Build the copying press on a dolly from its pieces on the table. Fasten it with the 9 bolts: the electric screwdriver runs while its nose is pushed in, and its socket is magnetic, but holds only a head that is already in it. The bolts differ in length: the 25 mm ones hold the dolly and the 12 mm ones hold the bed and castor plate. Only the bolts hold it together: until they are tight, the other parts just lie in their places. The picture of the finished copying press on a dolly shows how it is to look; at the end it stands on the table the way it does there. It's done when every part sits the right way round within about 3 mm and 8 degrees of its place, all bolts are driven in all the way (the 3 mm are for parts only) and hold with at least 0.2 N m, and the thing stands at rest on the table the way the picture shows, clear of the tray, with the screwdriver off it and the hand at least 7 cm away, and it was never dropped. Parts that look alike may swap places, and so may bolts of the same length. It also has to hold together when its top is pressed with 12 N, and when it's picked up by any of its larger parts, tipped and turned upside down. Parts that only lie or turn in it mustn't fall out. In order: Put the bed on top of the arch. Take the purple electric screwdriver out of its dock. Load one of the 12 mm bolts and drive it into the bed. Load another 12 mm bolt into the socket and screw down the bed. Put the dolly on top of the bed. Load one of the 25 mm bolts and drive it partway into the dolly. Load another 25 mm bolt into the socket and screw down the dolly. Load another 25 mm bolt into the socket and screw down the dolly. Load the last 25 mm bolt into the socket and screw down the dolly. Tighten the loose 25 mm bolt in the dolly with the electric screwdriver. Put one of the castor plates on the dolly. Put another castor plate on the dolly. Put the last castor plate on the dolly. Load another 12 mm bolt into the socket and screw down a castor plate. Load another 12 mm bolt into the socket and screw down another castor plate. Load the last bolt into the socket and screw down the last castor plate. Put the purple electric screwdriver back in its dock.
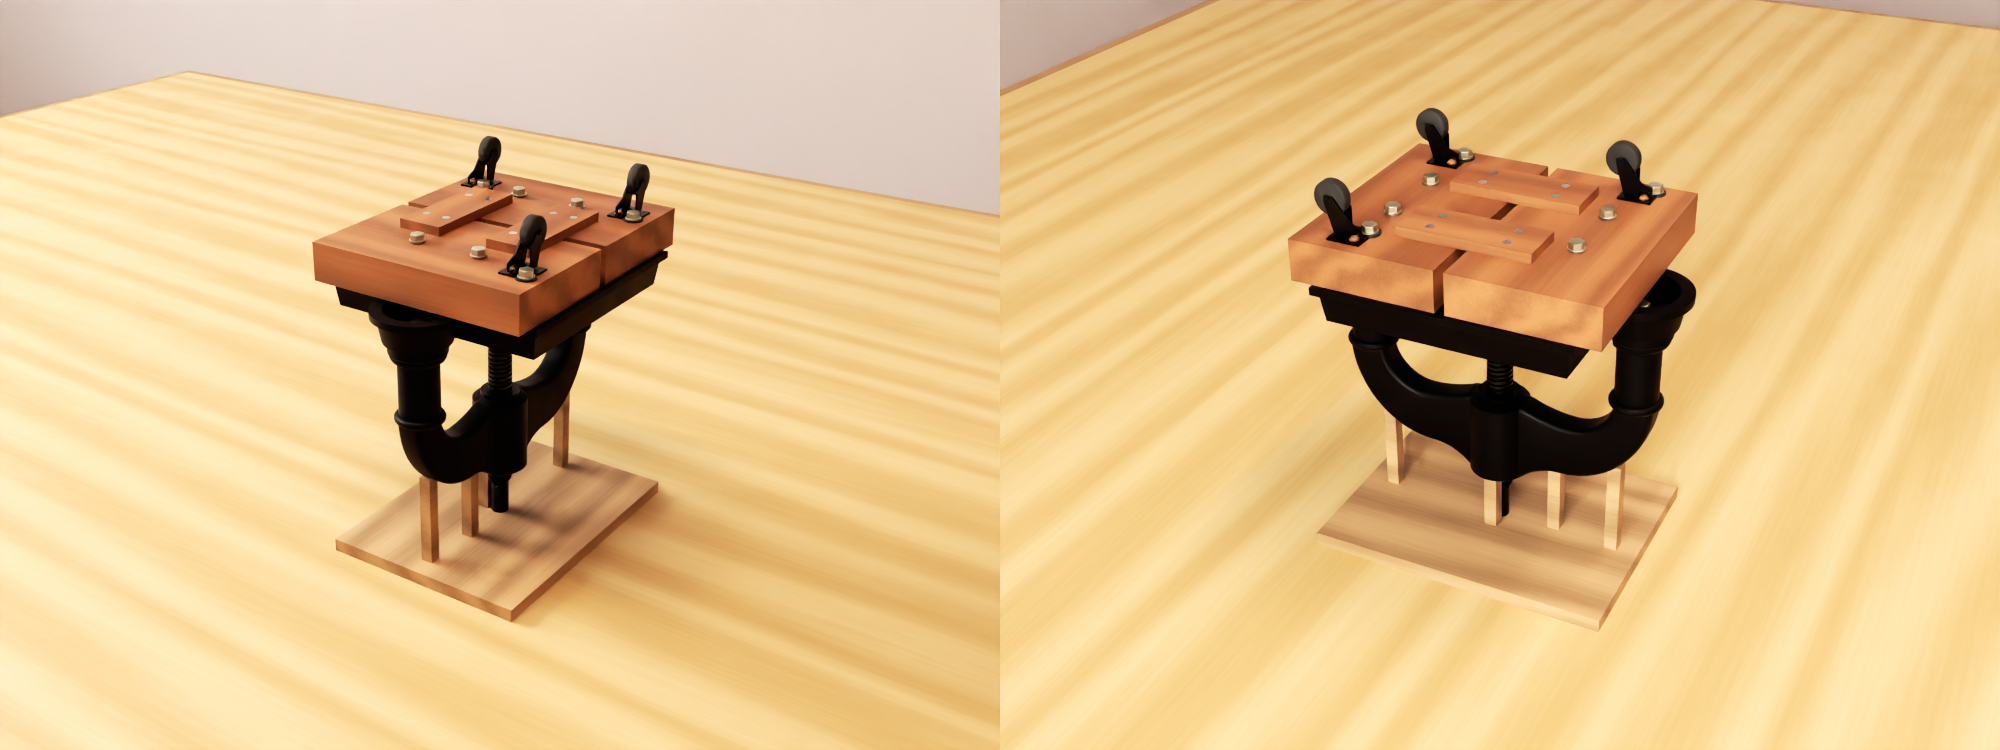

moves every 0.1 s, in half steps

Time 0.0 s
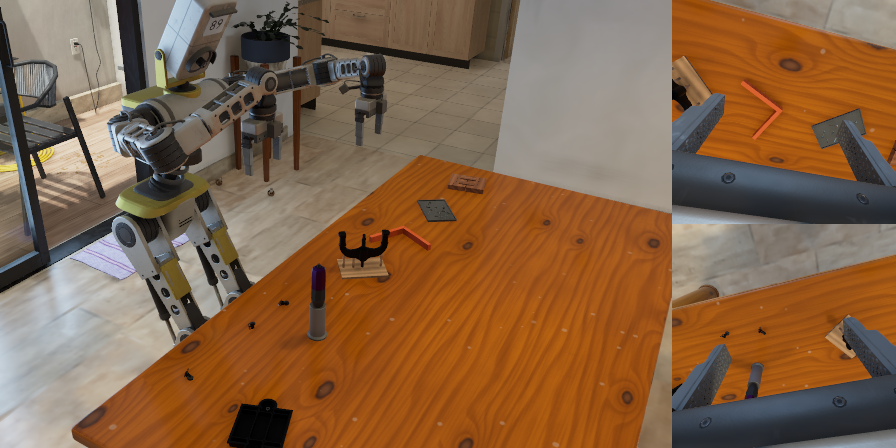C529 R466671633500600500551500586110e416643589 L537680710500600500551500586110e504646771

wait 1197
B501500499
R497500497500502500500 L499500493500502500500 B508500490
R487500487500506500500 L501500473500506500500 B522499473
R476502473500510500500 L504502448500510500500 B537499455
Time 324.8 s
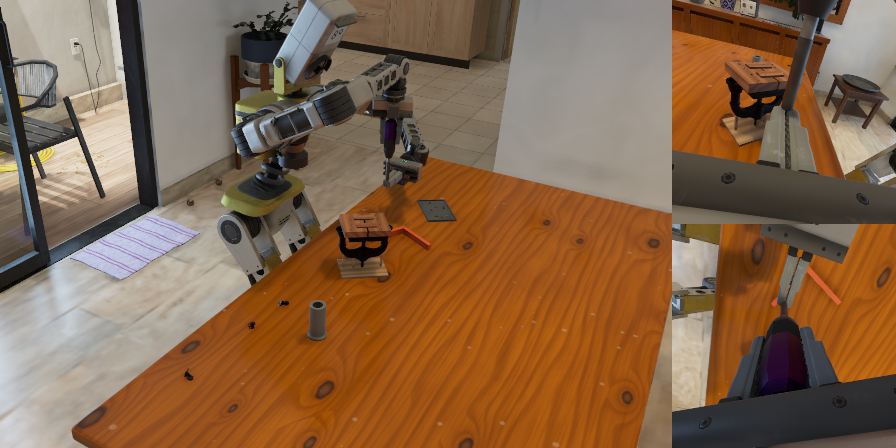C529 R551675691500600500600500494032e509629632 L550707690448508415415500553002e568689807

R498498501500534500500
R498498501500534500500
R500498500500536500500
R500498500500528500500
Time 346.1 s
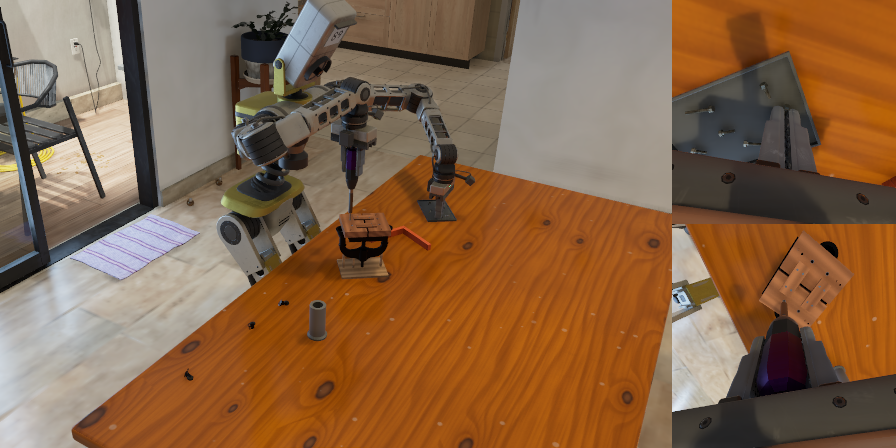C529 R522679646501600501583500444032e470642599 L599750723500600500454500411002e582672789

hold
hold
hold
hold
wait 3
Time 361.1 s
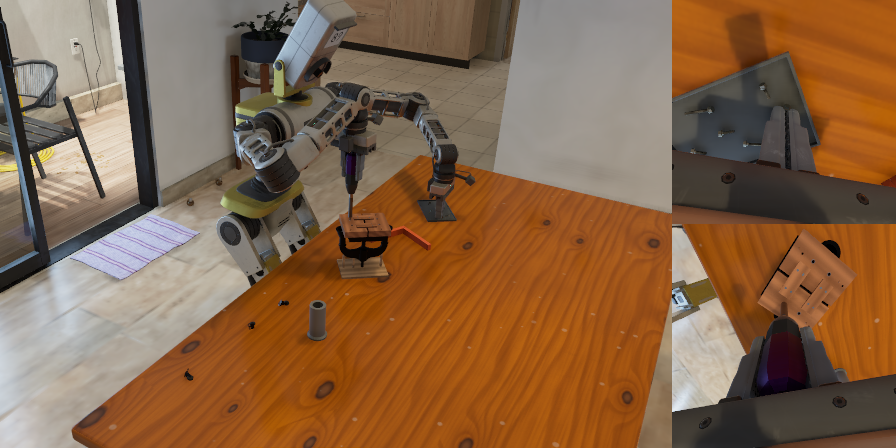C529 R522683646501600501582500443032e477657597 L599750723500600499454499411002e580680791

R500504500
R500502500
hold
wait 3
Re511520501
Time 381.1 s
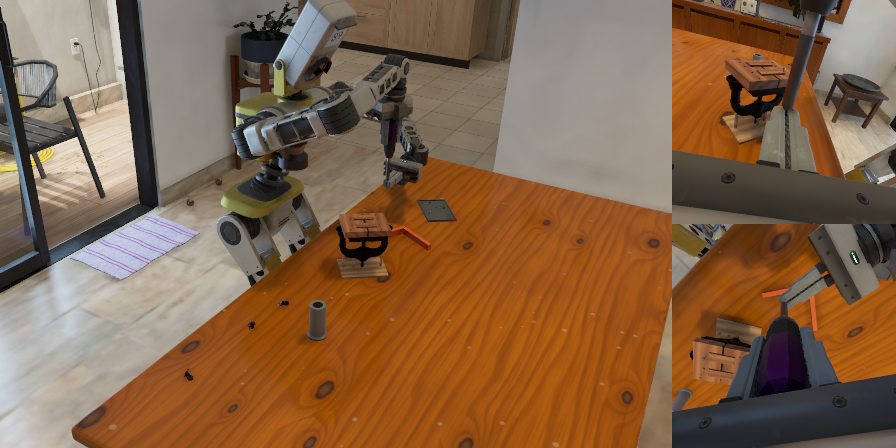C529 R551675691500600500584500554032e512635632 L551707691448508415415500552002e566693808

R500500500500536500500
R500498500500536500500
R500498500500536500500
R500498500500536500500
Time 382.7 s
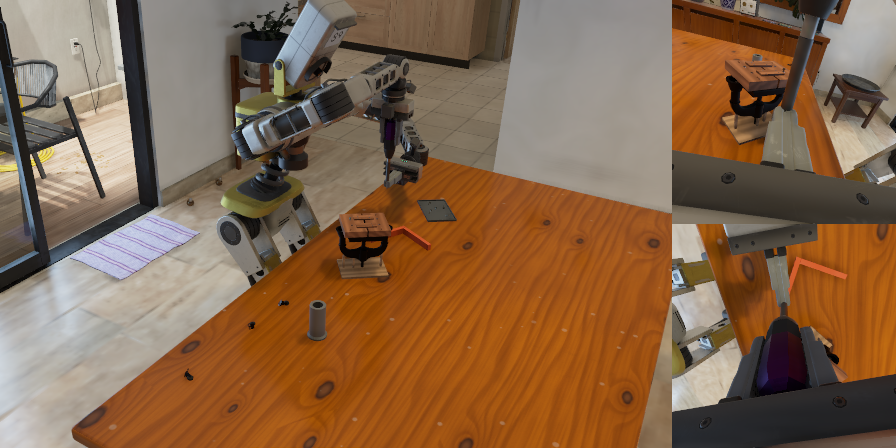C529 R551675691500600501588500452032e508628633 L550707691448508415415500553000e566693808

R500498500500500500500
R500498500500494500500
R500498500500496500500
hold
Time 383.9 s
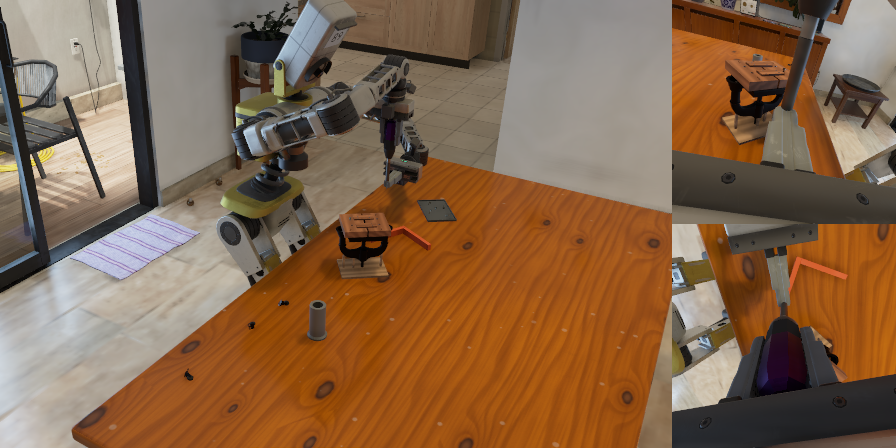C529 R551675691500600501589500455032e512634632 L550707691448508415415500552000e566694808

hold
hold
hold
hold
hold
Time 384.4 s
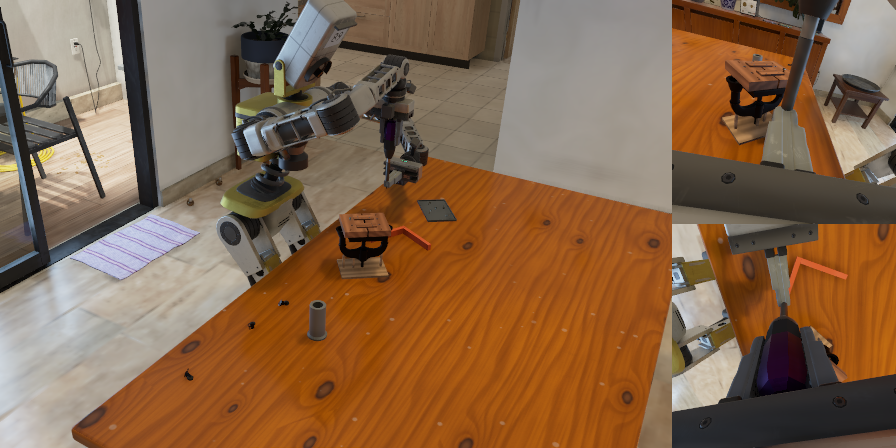C529 R551675691500600501589500455032e512634632 L550707691448508415415500552000e566694808

hold
hold
hold
hold
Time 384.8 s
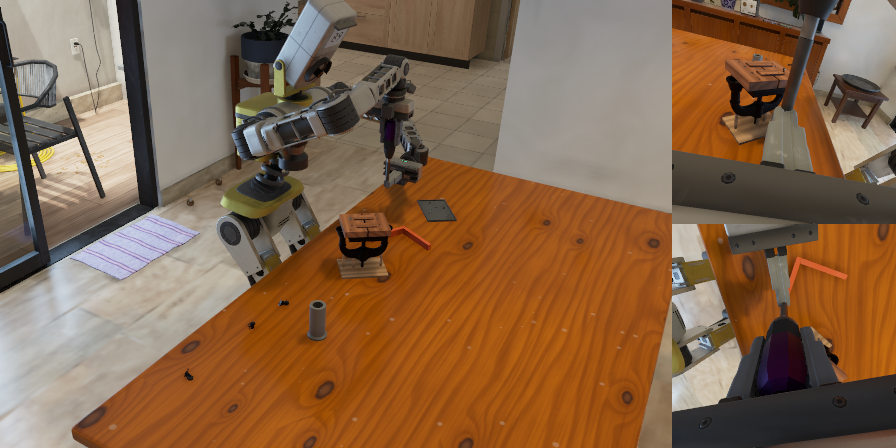C529 R551675691500600501589500455032e512634632 L550707691448508415415500552000e566694808

hold
hold
hold
hold
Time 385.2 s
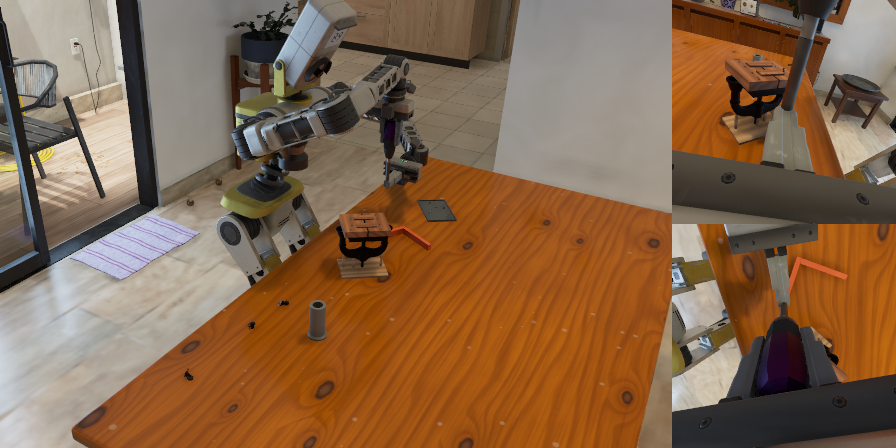C529 R551675691500600501589500455032e512634632 L550707691448508415415500552000e566694808

hold
hold
hold
hold
hold
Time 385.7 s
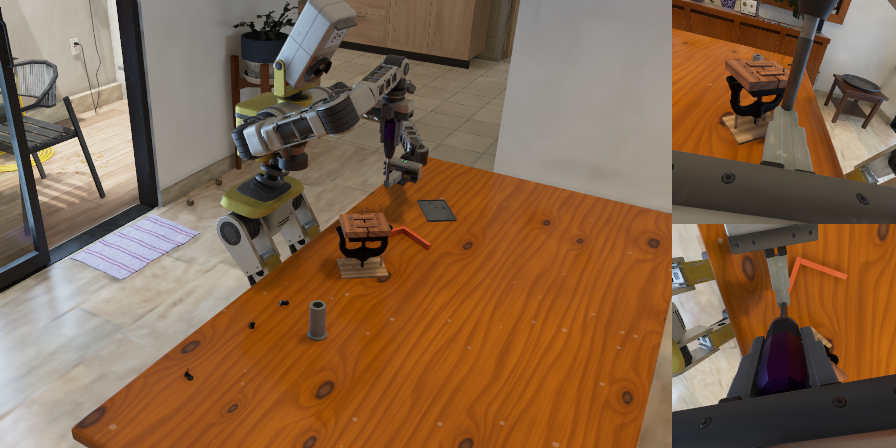C529 R551675691500600501589500455032e512634632 L550707691448508415415500552000e566694808

hold
hold
hold
hold
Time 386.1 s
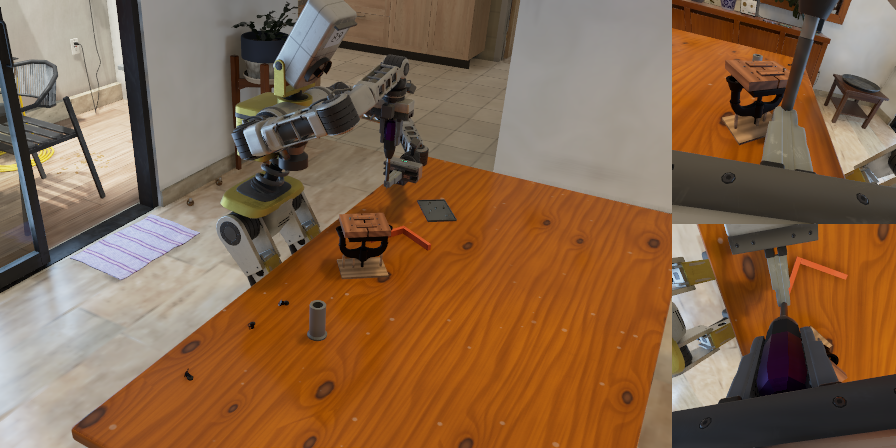C529 R551675691500600501589500455032e512634632 L550707691448508415415500552000e566694808

hold
hold
hold
hold
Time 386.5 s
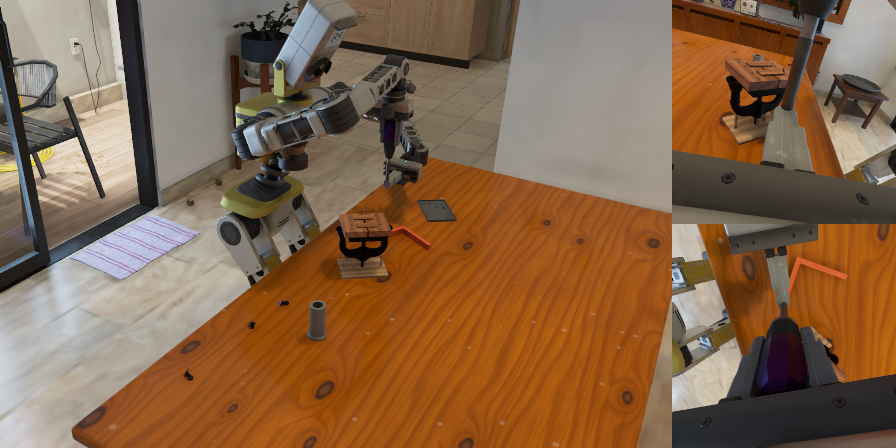C529 R551675691500600501589500455032e512634632 L550707691448508415415500552000e566694808

hold
hold
hold
hold
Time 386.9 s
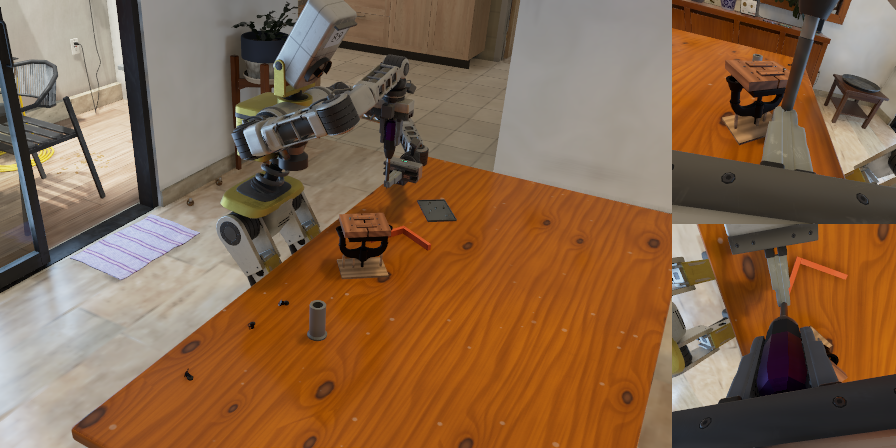C529 R551675691500600501589500455032e512634632 L550707691448508415415500552000e566694808

hold
hold
hold
hold
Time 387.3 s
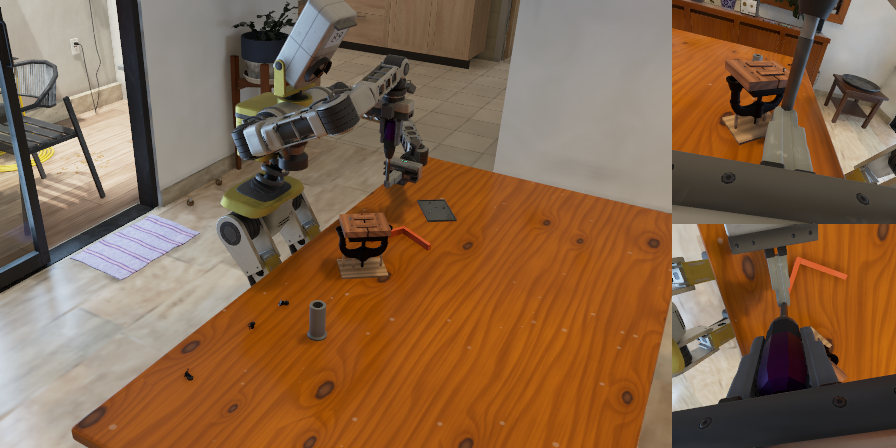C529 R551675691500600501589500455032e512634632 L550707691448508415415500552000e566694808

hold
hold
hold
hold
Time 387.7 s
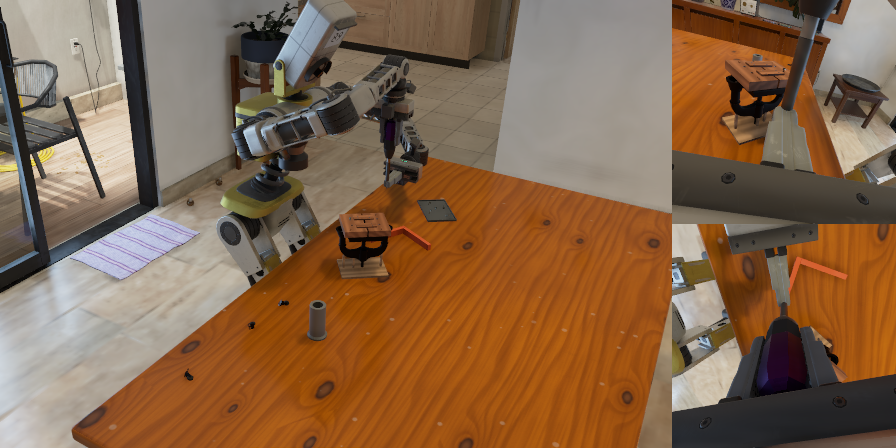C529 R551675691500600501589500455032e512634632 L550707691448508415415500553000e566694808

hold
hold
hold
hold
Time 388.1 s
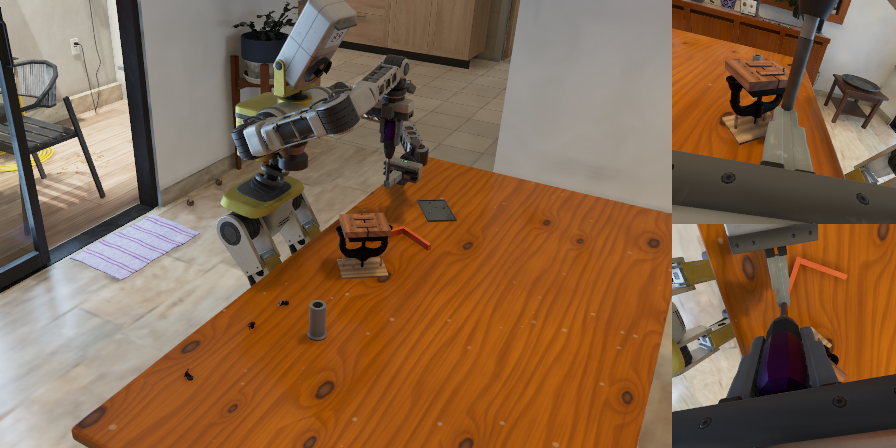C529 R551675691500600501589500455032e512634632 L550707691448508415415500552000e566694808

hold
hold
hold
hold
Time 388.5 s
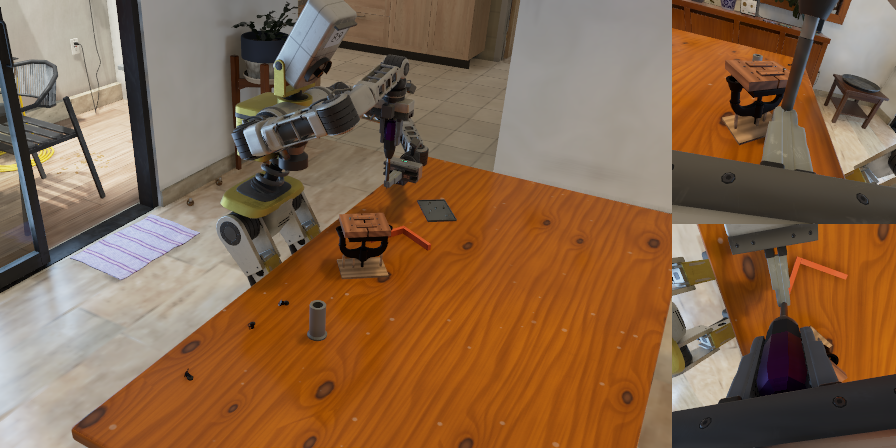C529 R551675691500600501589500455032e512634632 L550707691448508415415500552000e566694808

hold
hold
hold
hold
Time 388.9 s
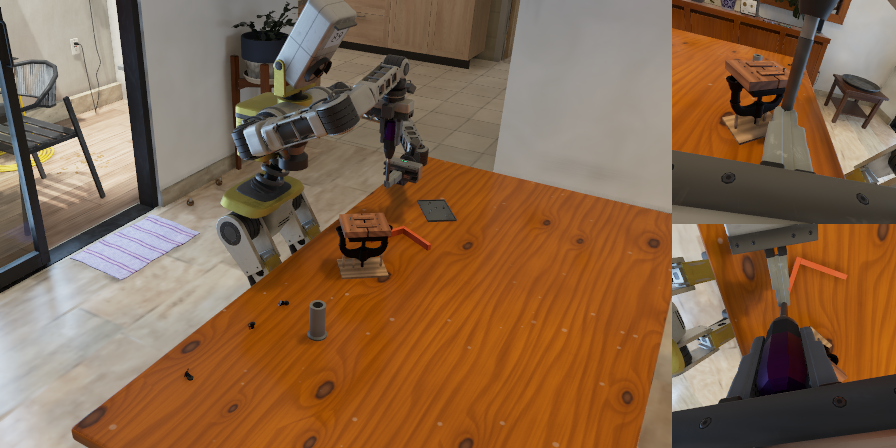C529 R551675691500600501589500455032e512634632 L551707691448508415415500552000e566694808

hold
hold
hold
hold
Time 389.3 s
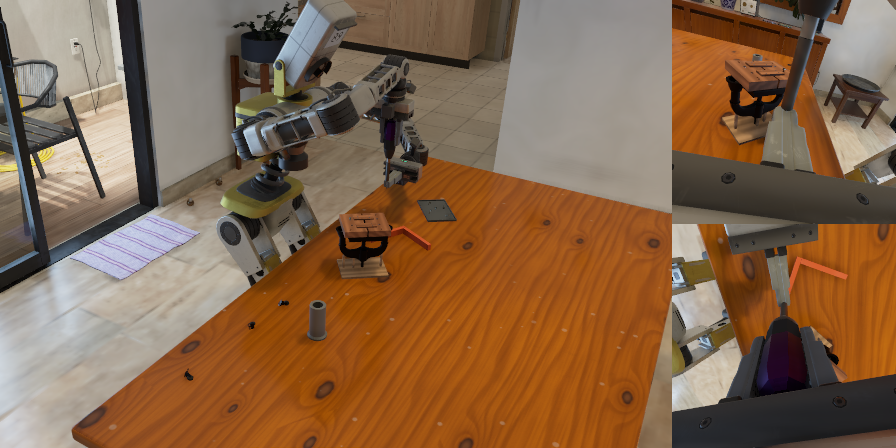C529 R551675691500600501589500455032e512634632 L550707691448508415415500552000e566694808

hold
hold
hold
hold
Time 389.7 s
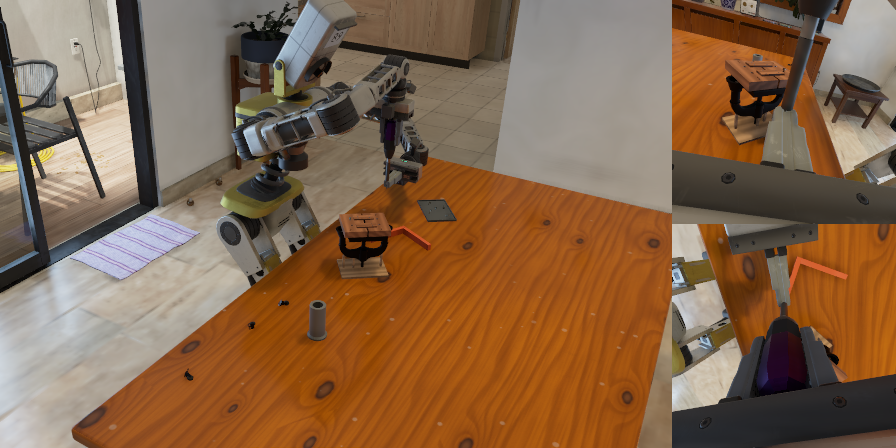C529 R551675691500600501589500455032e512635632 L550707691448508415415500552000e566694808

hold
hold
hold
hold
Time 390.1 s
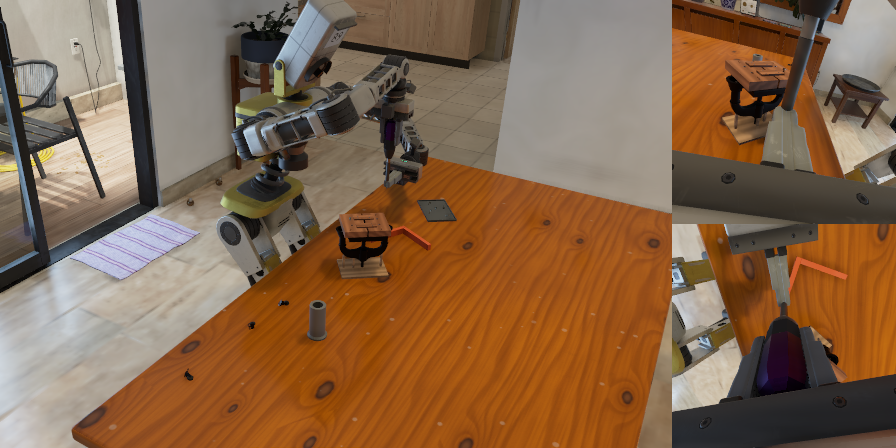C529 R551675691500600501589500455032e512634632 L550707691448508415415500553000e566694808

hold
hold
hold
hold
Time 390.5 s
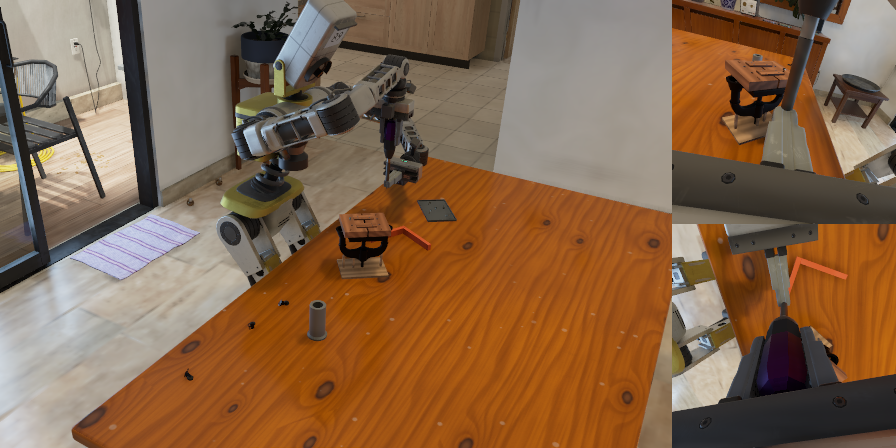C529 R551675691500600501589500455032e512634632 L550707691448508415415500552000e566694808

hold
hold
hold
hold
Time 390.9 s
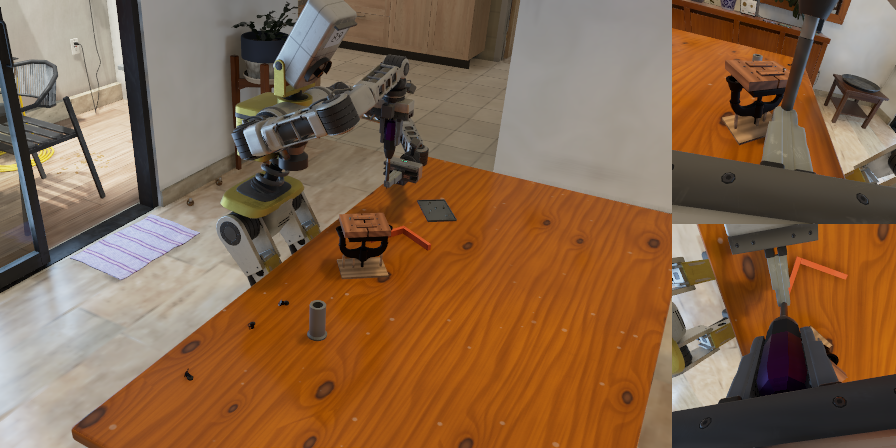C529 R551675691500600501589500455032e512634632 L550707691448508415415500552000e566694808

hold
hold
hold
hold
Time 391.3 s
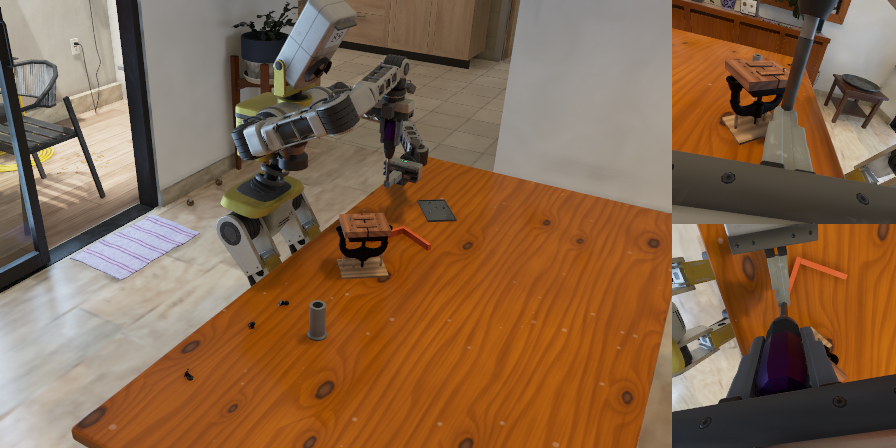C529 R551675691500600501589500455032e512634632 L550707691448508415415500552000e566694808

hold
L500500500499500498514
L500500500499500498512
L500500500500500500500
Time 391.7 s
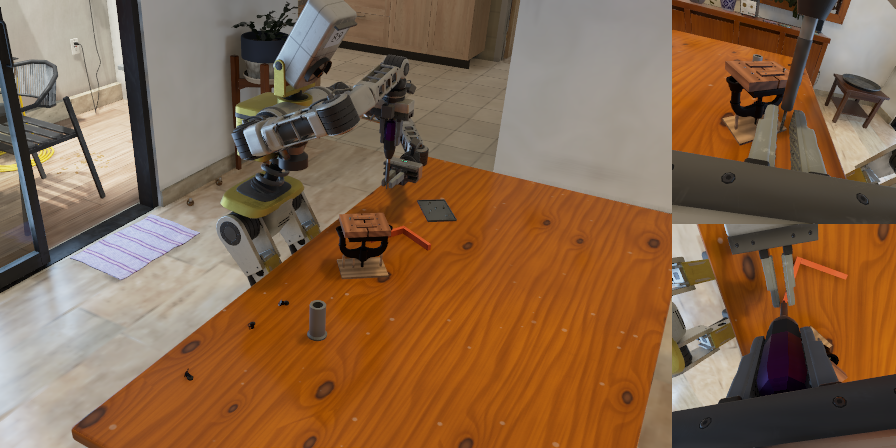C529 R551675691500600501589500455032e512635632 L550707691448508415415501553012e566694808

hold
hold
R499496498 L502500506
R496494493 L507500512
R492492478500504500500 L512502521505500503500
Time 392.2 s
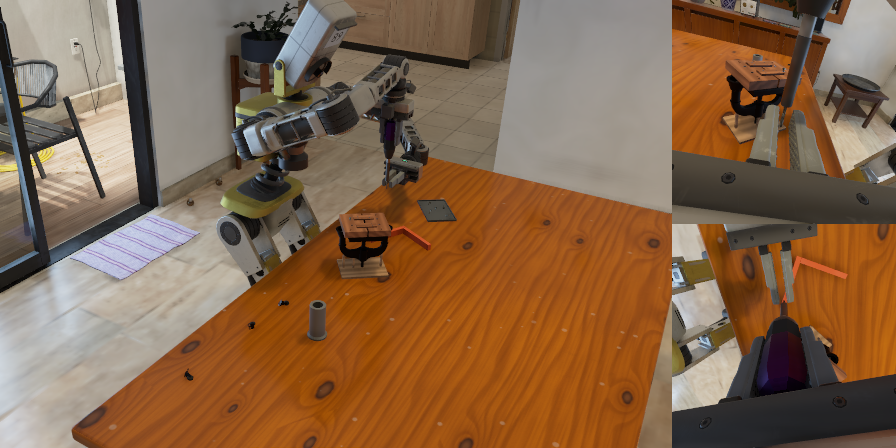C529 R550675691500600501589500455032e511634631 L551707692448508415415500552012e565693809

R488490463500508500500 L515506524510500510500
R486488442500516500500 L510512525522500518500
R486488423500522500500 L505520525536502528500
R486492411500526500500 L497528521551500536500
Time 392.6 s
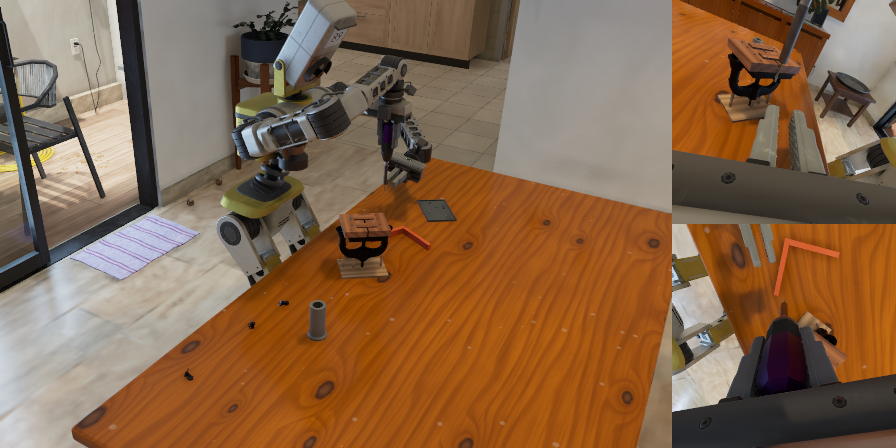C529 R548673679501600501584500445032e505635622 L553710697446515417416481551012e565688812

R485498406500528500500 L490536516564498543500
R485500403498530501500e435494450 L490542513572494544500e521476485
R487498402498530501500e432486458 L496544514576490541497
R486496408500528500500 L501544517575484537506
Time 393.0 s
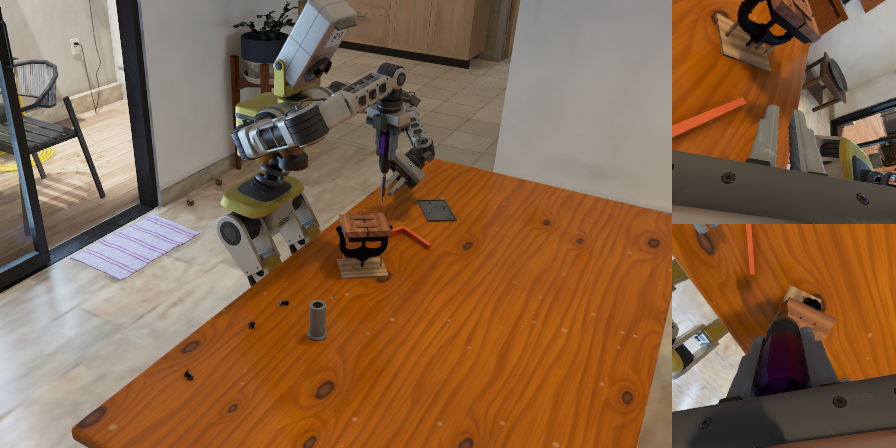C529 R545673658500600501570500428032e492635611 L552719701441537428428435526008e569683809

R486502413500528500500 L507544521574478533500
R490508428500524500500 L511540522572472531500
R492512447500516500500 L512538524573468528500
R495512468500510500500 L518536524570462525500
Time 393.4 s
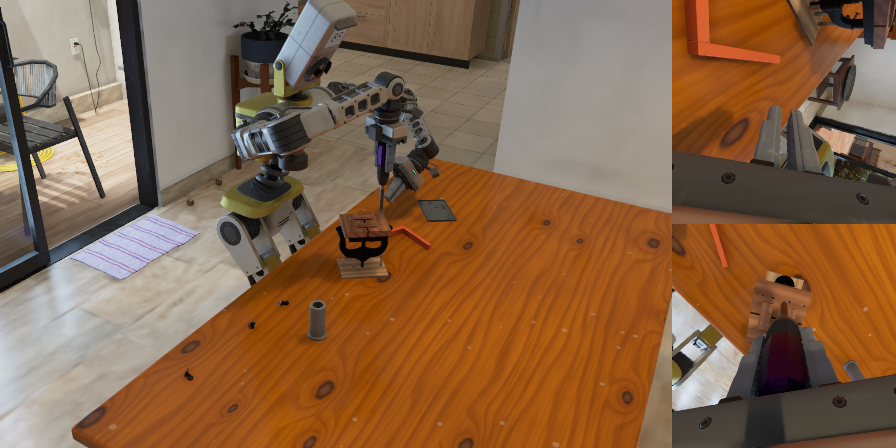C529 R542675642501600501556501417032e483638605 L554728705442559443446420472008e572681806

R496512485 L526534525569456521500
R499508496 L532532526568450519500
L536528528565444516500
L537526529563440510500
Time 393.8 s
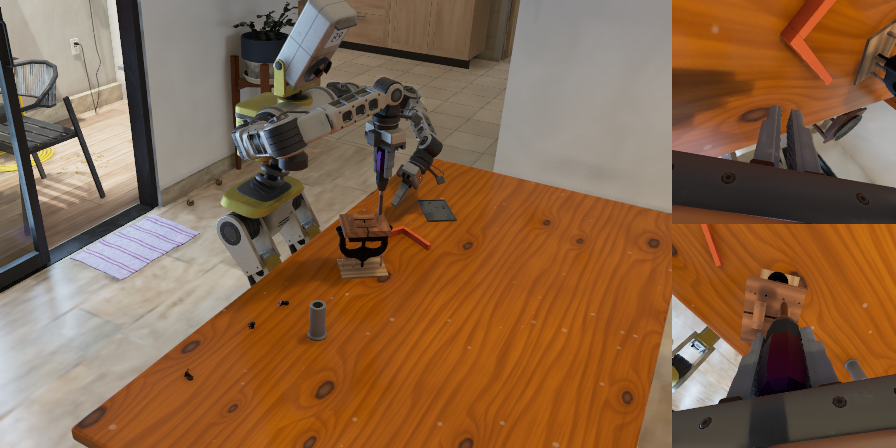C529 R542677640501600501555500416032e481639604 L560735711450576458477441422008e574678804

L540524529560436507500
L545522530557432503500
L551518530553430498500e506482492
L555514529547428495500
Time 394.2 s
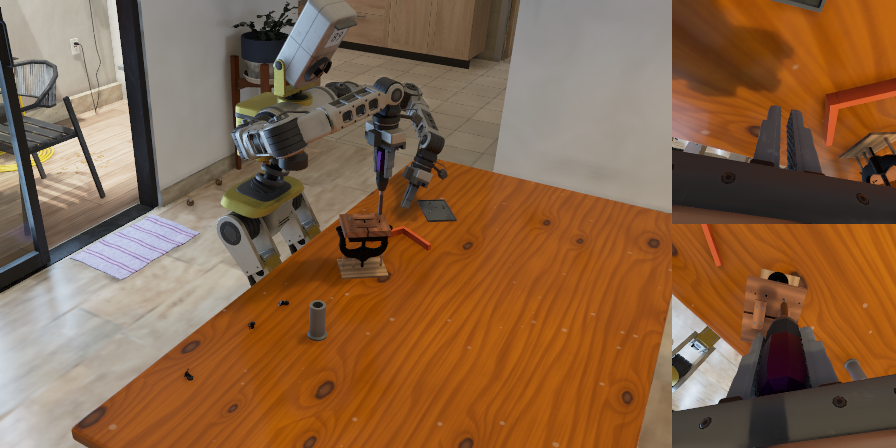C529 R542677640501600501555500416032e481639604 L570739718466590472523479405008e575675802

L559510531544424490500
L561506533538422487500
L560498536534422482500
L556494534530428483500
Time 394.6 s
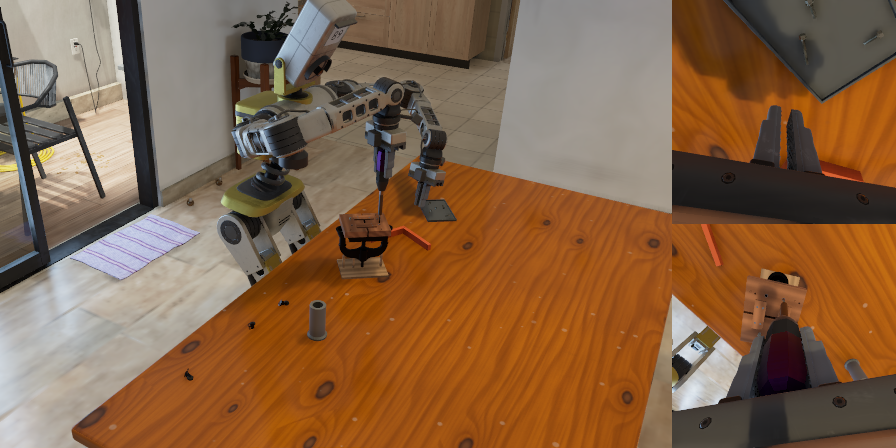C529 R542677640501600501555501416032e481639603 L583741725487598487571500430008e576673801

L548492530526436484500
L538492524518452488500e505488493
L524494519512468490500
L512498511506482495500
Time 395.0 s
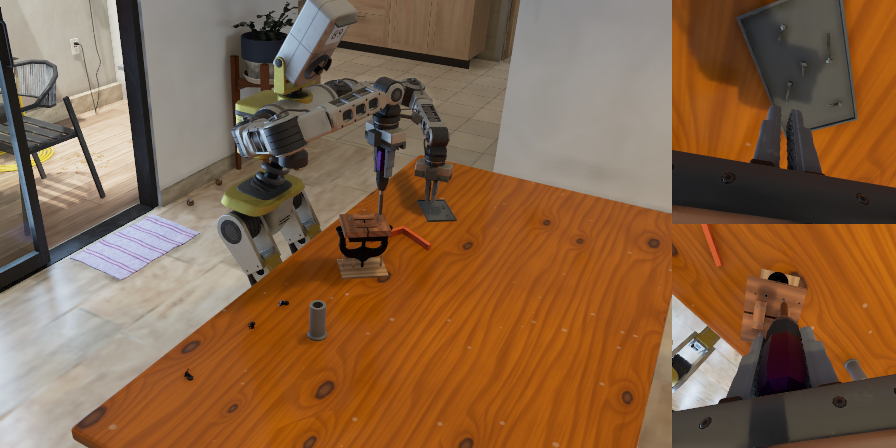C529 R542677640501600501555500416032e481638603 L591739730500600499592500461008e577671800

hold
hold
hold
hold
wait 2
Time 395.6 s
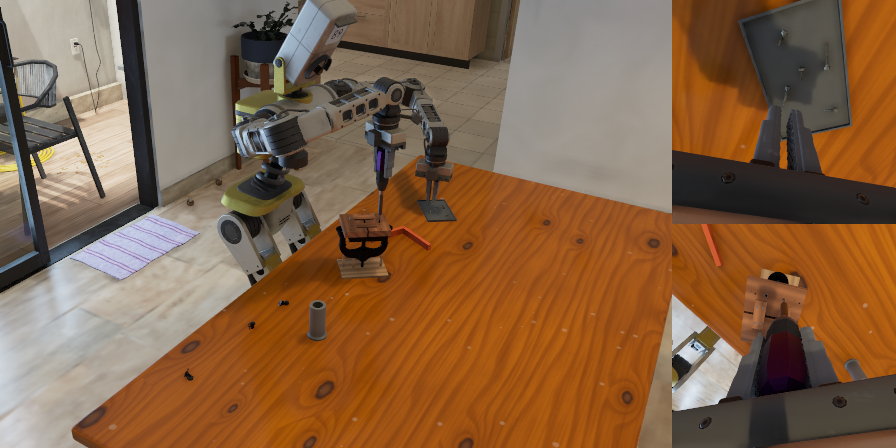C529 R542677640501600501555501416032e481638603 L592739731500600499593500463008e577671800

hold
hold
hold
hold
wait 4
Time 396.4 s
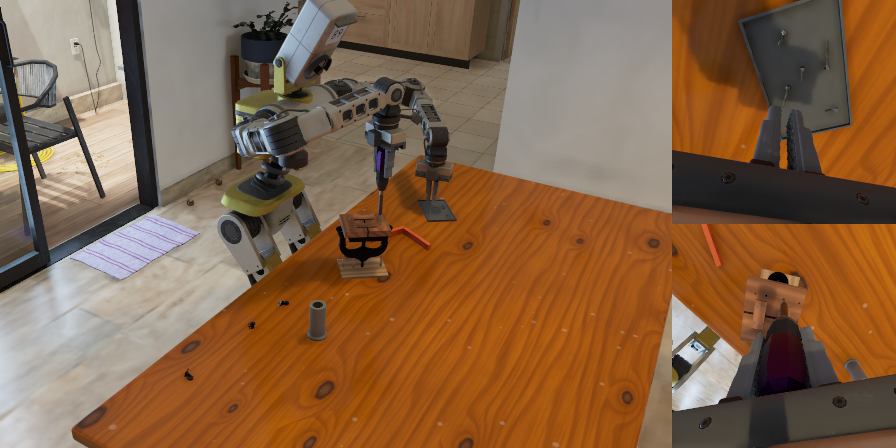C529 R542677640501600501555500416032e481638603 L592739731500600499593500463008e577671800

hold
hold
hold
hold
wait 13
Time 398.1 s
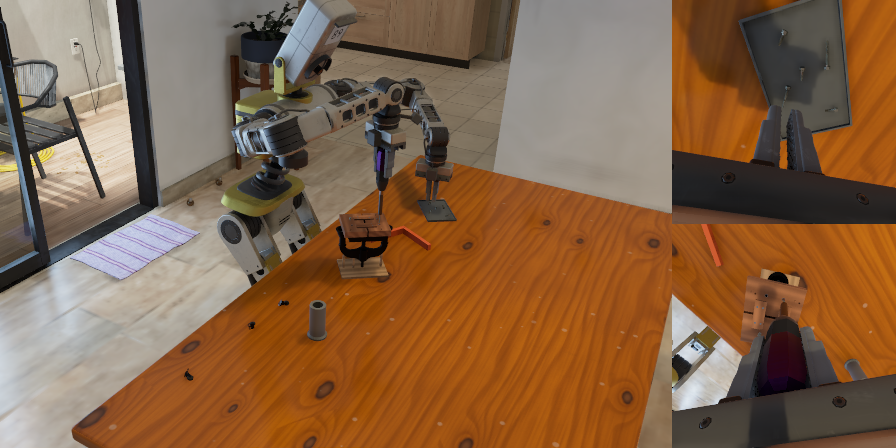C529 R542677640501600501555500416032e481638603 L592739731500600499593500463008e577671800

hold
hold
hold
hold
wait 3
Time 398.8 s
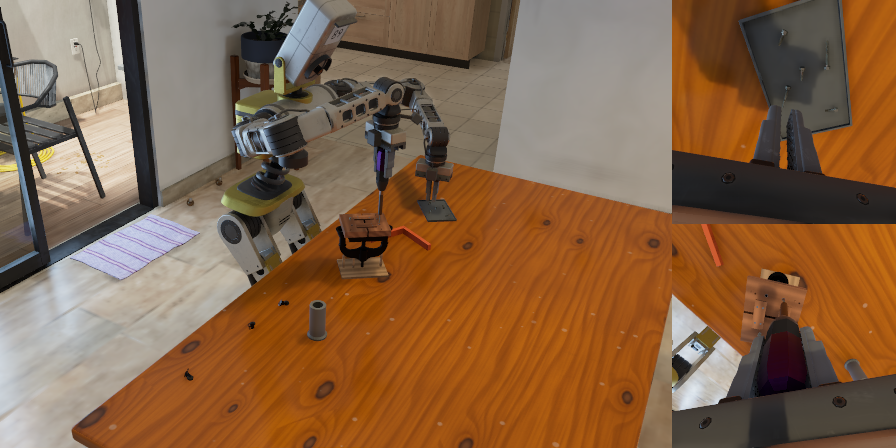C529 R542677640501600501555500416032e481638603 L592739731500600499593500463008e577671800

hold
hold
hold
hold
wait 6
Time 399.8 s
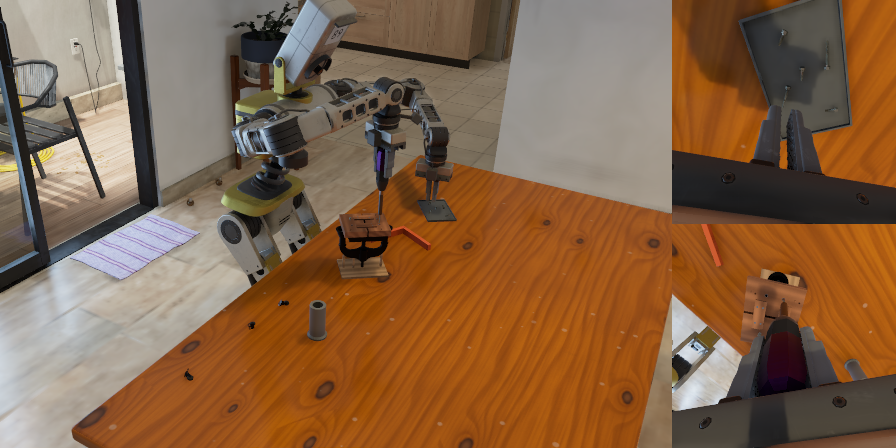C529 R542677640501600501555500416032e481638603 L592739731500600499593500463008e577671800

hold
hold
hold
hold
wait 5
